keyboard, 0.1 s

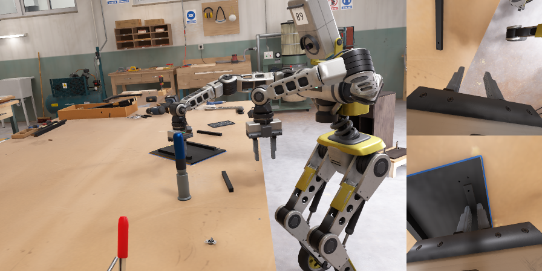R -137 497 1551, -1 100 0, -72 -1 -70, 14. L 177 399 1155, 1 100 0, 100 -1 8, 45. Base. Camera 521, -2 26 97, 100 8 0

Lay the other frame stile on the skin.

R> r1 z20
